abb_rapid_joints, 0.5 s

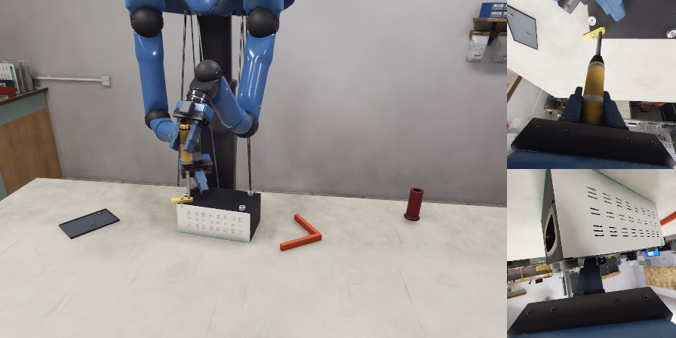R joints -36 -1 101 -10 -36 11, 530 91 114, 78 45 -44, -50 87 0, 0. L joints -17 19 119 1 -98 -2, 588 49 269, 60 -22 -77, 34 94 0, 34. Torso joints 657. Base. Camera 1505 341 609, -91 -10 -39, -11 99 1
T_ROB_R: MoveAbsJ [-36.3,-1.5,100.7,-9.5,-36.4,10.6], vmax, fine, tool0;
T_ROB_R: g_MoveTo 0.0;
T_ROB_L: MoveAbsJ [-17.4,18.7,119.3,1.4,-98.0,-2.0], vmax, fine, tool0;
T_ROB_L: g_MoveTo 34.0;
Set_torso [657.2];
Set_base [0.0,0.0,0.0];

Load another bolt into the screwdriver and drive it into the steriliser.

T_ROB_R: MoveAbsJ [-36.3,-1.3,99.8,-9.3,-37.1,10.5], vmax, fine, tool0;
T_ROB_R: g_MoveTo 1.9;
T_ROB_L: MoveAbsJ [-17.1,20.1,119.6,1.7,-99.9,-2.0], vmax, fine, tool0;
T_ROB_L: g_MoveTo 24.3;
Set_base [0.0,0.1,0.0];
